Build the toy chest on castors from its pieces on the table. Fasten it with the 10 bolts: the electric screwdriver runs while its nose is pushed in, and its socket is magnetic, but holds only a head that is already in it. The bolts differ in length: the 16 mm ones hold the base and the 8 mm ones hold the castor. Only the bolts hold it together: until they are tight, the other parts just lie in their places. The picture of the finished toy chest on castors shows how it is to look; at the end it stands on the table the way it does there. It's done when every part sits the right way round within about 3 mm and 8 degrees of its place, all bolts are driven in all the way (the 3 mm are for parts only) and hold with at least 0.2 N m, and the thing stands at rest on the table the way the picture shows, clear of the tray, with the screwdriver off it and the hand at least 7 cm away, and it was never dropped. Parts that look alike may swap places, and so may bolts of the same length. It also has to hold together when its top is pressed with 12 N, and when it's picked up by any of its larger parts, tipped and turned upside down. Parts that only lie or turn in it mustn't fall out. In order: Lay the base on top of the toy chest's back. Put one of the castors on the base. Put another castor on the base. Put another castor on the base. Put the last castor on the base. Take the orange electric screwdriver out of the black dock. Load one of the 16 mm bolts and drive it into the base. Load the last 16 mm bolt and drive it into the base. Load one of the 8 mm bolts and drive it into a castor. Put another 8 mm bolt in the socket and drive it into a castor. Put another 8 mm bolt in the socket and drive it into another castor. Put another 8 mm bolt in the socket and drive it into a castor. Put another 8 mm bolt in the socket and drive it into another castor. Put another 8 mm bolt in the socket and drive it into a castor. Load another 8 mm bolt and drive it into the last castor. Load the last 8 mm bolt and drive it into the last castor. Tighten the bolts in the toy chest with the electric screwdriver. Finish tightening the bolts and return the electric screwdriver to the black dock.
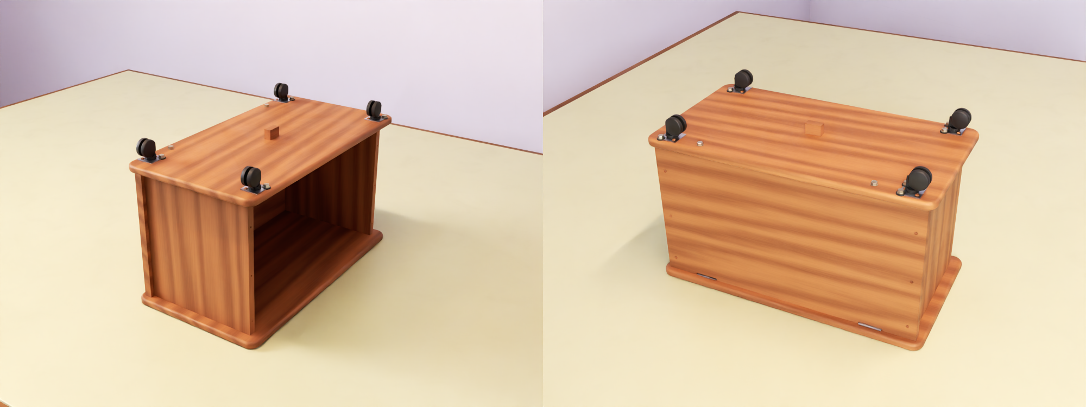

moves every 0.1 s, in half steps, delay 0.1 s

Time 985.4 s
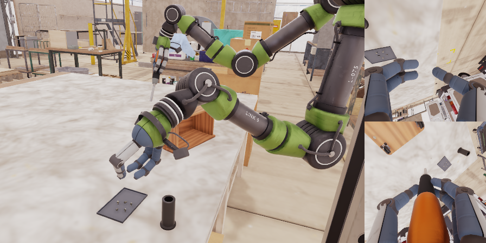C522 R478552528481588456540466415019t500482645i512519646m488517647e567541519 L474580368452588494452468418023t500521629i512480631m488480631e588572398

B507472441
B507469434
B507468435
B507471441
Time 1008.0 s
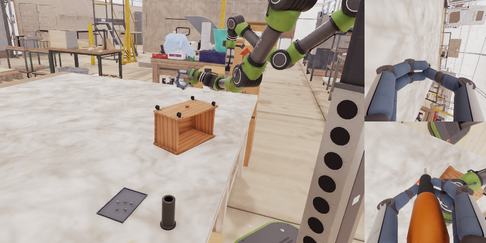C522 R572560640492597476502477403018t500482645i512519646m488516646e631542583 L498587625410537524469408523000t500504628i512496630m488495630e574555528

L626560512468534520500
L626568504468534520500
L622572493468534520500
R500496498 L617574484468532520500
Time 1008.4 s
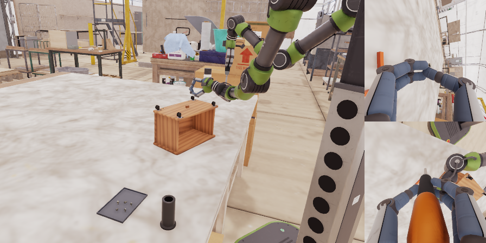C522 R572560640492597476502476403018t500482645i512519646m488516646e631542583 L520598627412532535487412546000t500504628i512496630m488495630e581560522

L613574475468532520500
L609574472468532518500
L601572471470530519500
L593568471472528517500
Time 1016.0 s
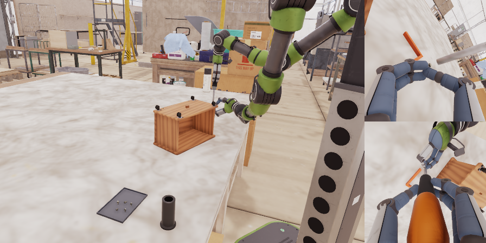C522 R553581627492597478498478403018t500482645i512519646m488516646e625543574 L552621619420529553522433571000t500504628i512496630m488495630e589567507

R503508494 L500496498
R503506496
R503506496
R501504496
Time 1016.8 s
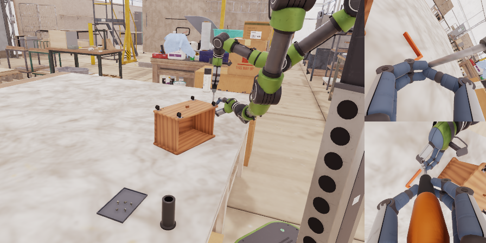C522 R553584626493597478499478402018t500482645i512519646m488516646e626545573 L552620619420529553522433571000t500504628i512496630m488495630e589567506

R503496496499522496500 L502498498
R505496497498532491500
R507498497499524494500
R504498499500500500500
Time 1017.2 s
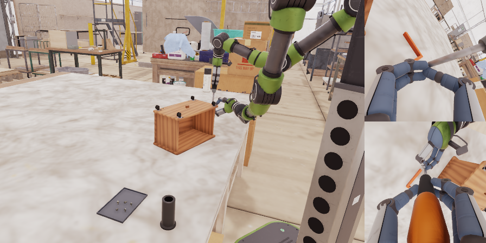C522 R553584626492597479492478403018t500482645i512519646m488516646e625544573 L552620619420529553522433571000t500504628i512496630m488495630e589567506

R502498500501478504500 L500498498
R500498502501464506500
R498498500
R500500498500500500500
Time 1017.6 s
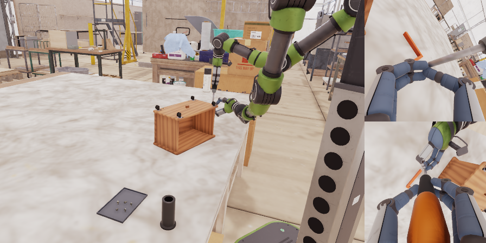C522 R553584626493597478498478402018t500482645i512519646m488516646e626544573 L552621619420529553522433571000t500504628i512496630m488495630e589567506

R503500496501520496500
R503500496501524496500
R503500496501516496500
hold
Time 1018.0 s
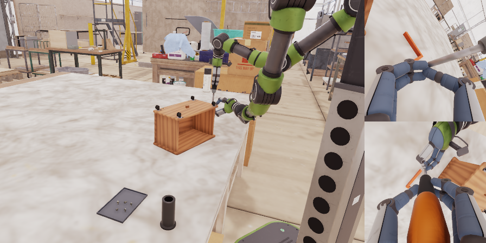C522 R553585627493597479494478403018t500482645i512519646m488516646e625544573 L552621619420529553522433571000t500504627i512496630m488495630e589567506

Lt500499500i500502499
R503498496500502500500
hold
hold
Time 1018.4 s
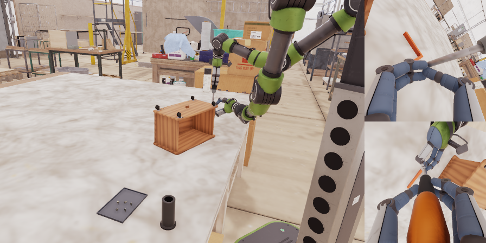C522 R553585626493597479491478403018t500482645i512519646m488516646e625544573 L552621619420529553522433571000t500504628i512495630m488495630e589567506

R500498498
hold
Li500502499
Lm500501500
L502498498t500500501
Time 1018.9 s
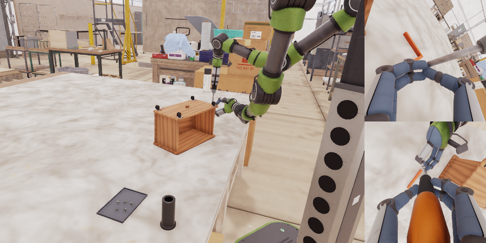C522 R553585626492597479490478403018t500482645i512519646m488516646e625544573 L552621619420529553522433571000t500504628i512495631m488495630e589567506

L503500496
L501506496
L499510496
R502496498 L499514494
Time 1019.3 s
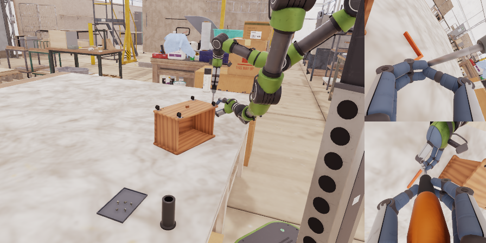C522 R553585626492597479490478403018t500482645i512519646m488516646e625544573 L552621619420529553522433571000t500504629i512495631m488495631e589567507

L500516492
L502514492
L503510494
L503504496
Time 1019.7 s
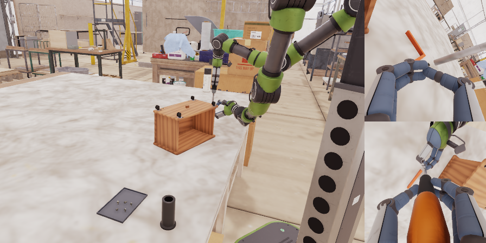C522 R553585626493597479490478403018t500482645i512519646m488516646e625544573 L551624618420529553522433571000t500504629i512496631m488495631e589566508

hold
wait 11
R500494498
R500486498
R498478500
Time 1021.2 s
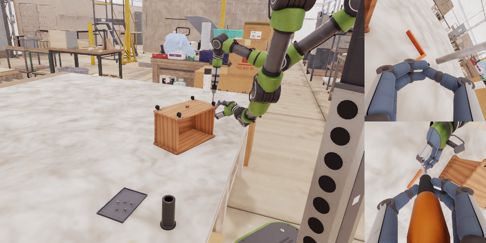C522 R553585626493597479490478403018t500482645i512519646m488516646e625544573 L552625618420529553522433571000t500504629i512496631m488495631e589566509

R496470501
R495470503
R497476504
hold
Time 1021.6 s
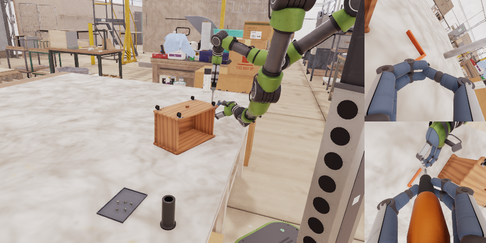C522 R552581627492597479490478403018t500482645i512519646m488516646e624542573 L552625618420529553522433571000t500504629i512496631m488495631e589566509

hold
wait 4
Lm500502499
L502492498t500498499i500503499m500503499
L502484500m500503498
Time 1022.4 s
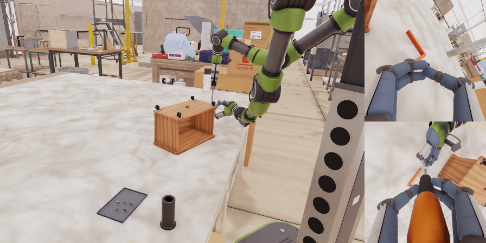C522 R552580627493597479490478403018t500482645i512519646m488516646e623542574 L552625618420529553522433571000t500504629i512496631m488495631e589566509

L502476500t500499499i500501499m500502499
R503496496 L502476502
L502482500
Lt500498499i500502499m500503499
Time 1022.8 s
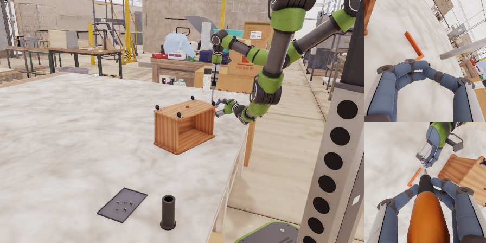C522 R552580627493597479490478403018t500482645i512519646m488516646e624542574 L552621619420529553522433571000t500504628i512496630m488496631e589567507

Lt500499500i500501499m500502499
Lt500498499i500502499m500503498
L500498498
hold
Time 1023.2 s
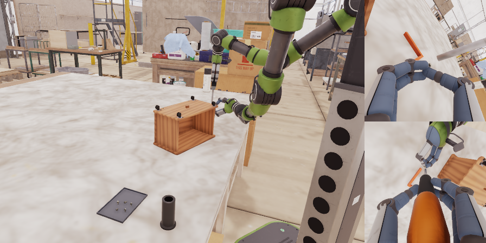C522 R552580627493597479490478403018t500482645i512519646m488516646e624542574 L552621619420529553522433571000t500503628i512497630m488496630e589567506

Lm500503499
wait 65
R505500497
R507504495500498500500
R509508496
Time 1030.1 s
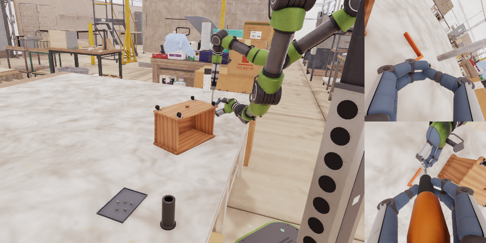C522 R552581627493597479490478403018t500482645i512519646m488516646e624542574 L552621619420529553522433571000t500503628i512497630m488496631e589567506

R509508496
R507508495500498502500
R505508497 L502496498
R503508496
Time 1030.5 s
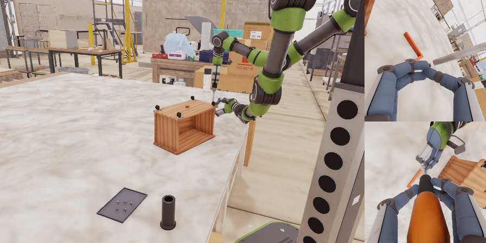C522 R553583626492597479492478403018t500482645i512519646m488516646e625543573 L552621619420529553522433571000t500503628i512497630m488496631e589567506

R503506496
R503504496
R501502496
R501500496502490502500
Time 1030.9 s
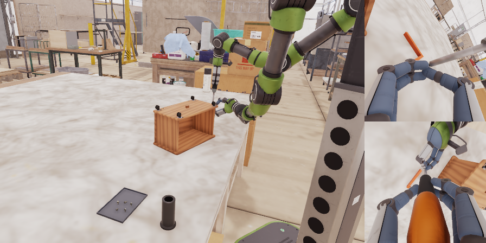C522 R553584626492597478492478403018t500482645i512519646m488516646e626544573 L552621619420529553522433571000t500503628i512497630m488496631e589567506

R498498498502482502500 Lt500501501i500500499m500501500
R500498498500500500500 Lt500498499i500502498m500503498
R500496498499526494500
R503496496500514498500 L500500498
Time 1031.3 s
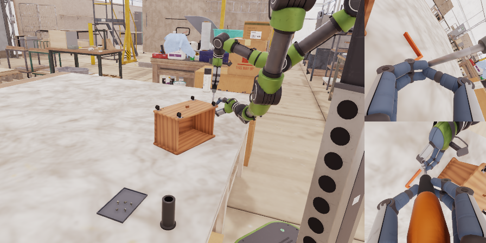C522 R553584626492597478495478403018t500482645i512519646m488516646e626545573 L552620619420529553522433571000t500503628i512496631m488496631e589567506

R503496496502486502500
R504498499502490502500
R504498503498516498500 Li500503499
R502496502500510498500
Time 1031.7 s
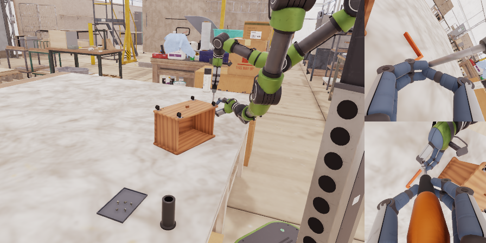C522 R553584626493597479494478403018t500482645i512519646m488516646e626545572 L552621619420529553522433571000t500503628i512496630m488496630e589567506

R496498499501484504500
R496498497502484502500 Lt500501501i500500499m500501500
R501498496500506498500
R503498494500512498500
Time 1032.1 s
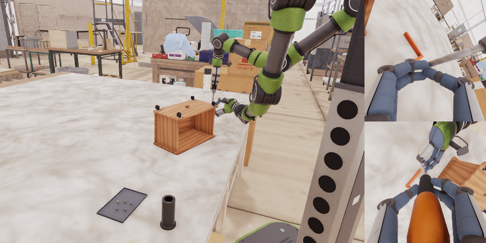C522 R552585626493597478496478403018t500482645i512519646m488516646e626544573 L552621619420529553522433571000t500504629i512496631m488496631e589567506

R503498496500500500500 Li500501499m500501499
R503498496502490502500 Lt500497498i500503498m500503498
R502498498
hold
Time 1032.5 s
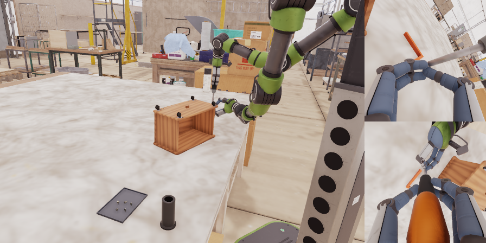C522 R552585626493597479495478403018t500482645i512519646m488516646e625544572 L552621619420529553522433571000t500503628i512496631m488496631e589567506

Lt500501500i500501499m500501499
hold
hold
Lt500499500i500502499m500502499
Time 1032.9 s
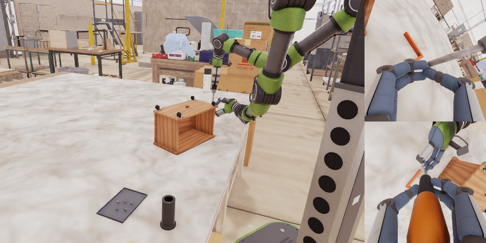C522 R553585626492597479495479402018t500482645i512519646m488516646e626545572 L552621619420529553522433571000t500504628i512496631m488496631e589567506

hold
Lt500498500
hold
L501500496t500499500
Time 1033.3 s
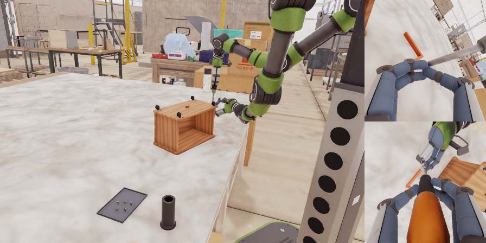C522 R553585626492597479495479402018t500482645i512519646m488516646e626545572 L552621619420529553522433571000t500503628i512495631m488496631e589567506

L501504494
L501508494
L501512494t500501501i500501500m500501500
L501512494
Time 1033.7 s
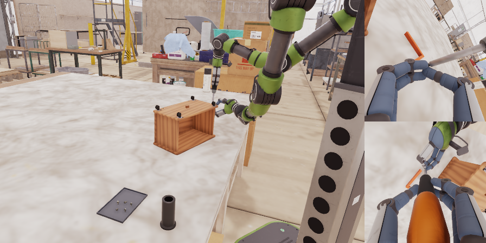C522 R553585626493597479495479402018t500482645i512519646m488516646e626545572 L552622618420529553522433571000t500503629i512496631m488496631e589567506

L499512494i500500499
L501510496t500501500m500501499
L501506496
hold
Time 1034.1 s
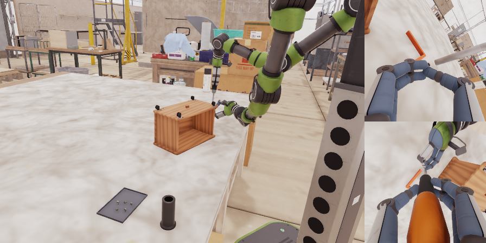C522 R553585626493597479495479402018t500482645i512519646m488516646e626545572 L551624618420529553522433571000t500505629i512496631m488496631e589566508

hold
Lt500499500i500501500
hold
Lt500498499i500502499m500502499
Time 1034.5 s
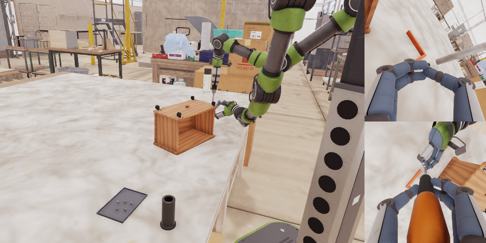C522 R553585626493597479495479402018t500482645i512519646m488516646e626545572 L552624618420529553522433571000t500505629i512496631m488496631e589566508

hold
Lt500499500
hold
hold
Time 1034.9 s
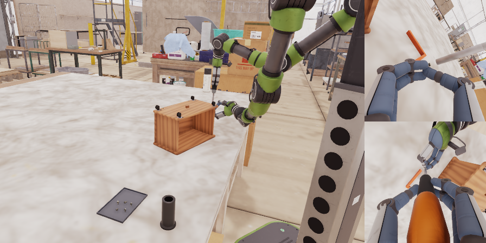C522 R553585626493597479495479402018t500482645i512519646m488516646e626545572 L552624618420529553522433571000t500504629i512496631m488496631e589566508

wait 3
R500494498
R498486502
R495476505
R495470505
R495470503
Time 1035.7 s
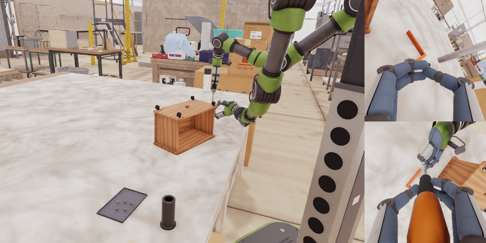C522 R552584626493597479495479402018t500482645i512519646m488516646e625544573 L552624618420529553522433571000t500504629i512496631m488496631e589566508

R498478502
hold
hold
hold
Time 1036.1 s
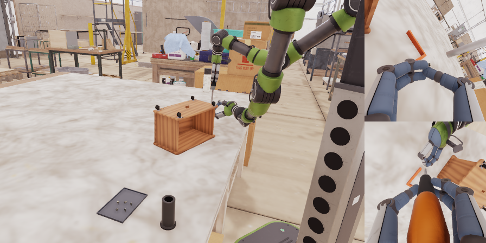C522 R551580627493597479495479402018t500482645i512519646m488516646e624542574 L552624618420529553522433571000t500504629i512496631m488496631e589566508

hold
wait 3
L500492500t500497498i500503498m500503498
L500484502
L499478504
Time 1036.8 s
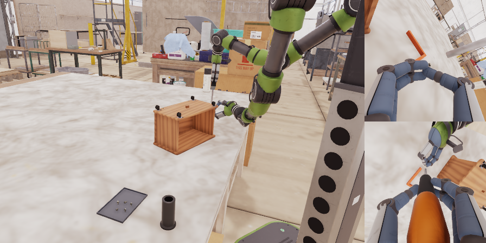C522 R551580627493597479495479402018t500482645i512519646m488516646e624542574 L551624618420529553522433571000t500503628i512497631m488496631e589566508

L501476506t500501501i500500499m500501500
L501482504
Lt500498499i500503499m500503499
Lm500503498
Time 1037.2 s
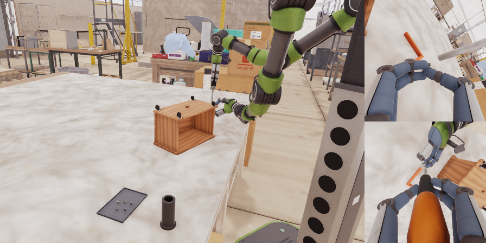C522 R551580627493597479495479402018t500482645i512519646m488516646e624542574 L551621619420529553522433571000t500504629i512496631m488496631e589567506

hold
Lt500501501i500499500m500500499
hold
hold
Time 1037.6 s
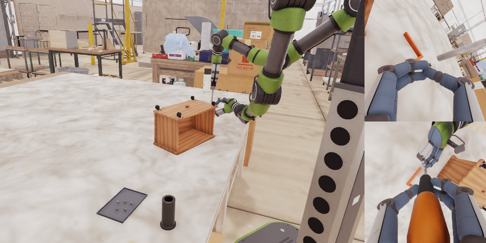C522 R551580627493597479495479402018t500482645i512519646m488516646e624542574 L551621619420529553522433571000t500504629i512497631m488496631e589567506

Li500501499
hold
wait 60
R501498494502498498500
R500502490505496497500
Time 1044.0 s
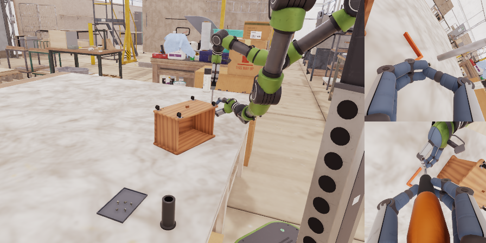C522 R551580627493597479495479402018t500482645i512519646m488516646e624542574 L551621619420529553522433571000t500504629i512496631m488495631e589567506

R497504485507494495500
R497506483509494494500
R499506485507494495500
R500508490 L502496498
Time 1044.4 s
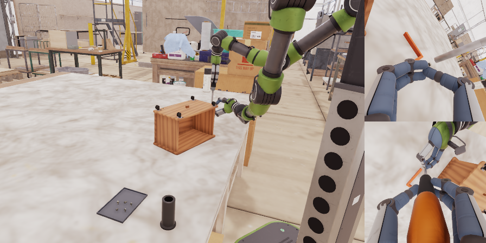C522 R551581626496598482498482402018t500482645i512519646m488516646e623543572 L551621619420529553522433571000t500504629i512496631m488495631e589567506

R501506494
R501506496
R503504496
Lt500497498i500504498m500504498
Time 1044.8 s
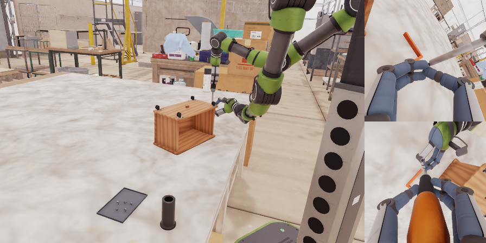C522 R551583624497599484499484401018t500482645i512519646m488516646e623544571 L551620619420529553522433571000t500504629i512496631m488495631e589567506

R500500498500494500500
R498498498502482502500 Li500503498
R498498498502488502500
R503498496500506500500 Li500503498
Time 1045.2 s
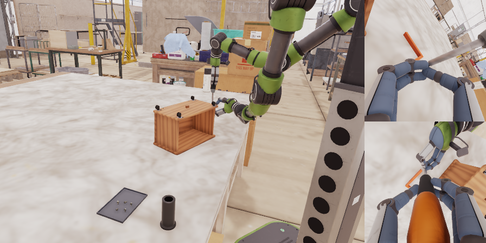C522 R550584624498599484503484401018t500482645i512519646m488516646e624544571 L551621619420529553522433571000t500503628i512497631m488496630e589567506

R505498497499526496500
R507498497499534494500
R504496499501520496500
R504498501500496500500
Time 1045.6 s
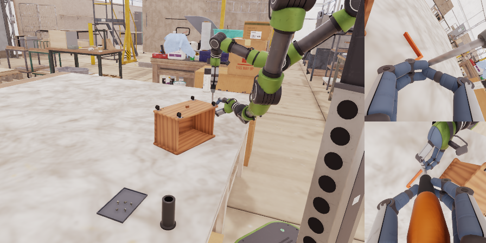C522 R551584624497599484494483402018t500482645i512519646m488516646e623543571 L551621619420529553522433571000t500503628i512497631m488496630e589567506

R502498500501474504500
R500498500501462506500
R498498498501478504500m500485494
R500498498500504500500 L500500498
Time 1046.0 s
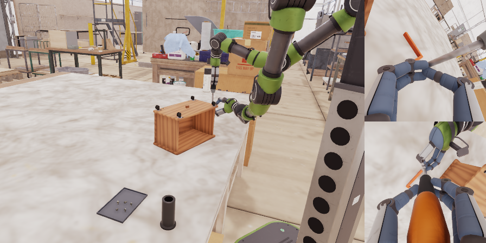C522 R551584625498599484502484401018t500482645i512519646m488516646e624544571 L551620619420529553522433571000t500503628i512497631m488496630e589567506

R501500496500522498500 L500500498
R501500496500524498500
R501500496500516498500
R502498498
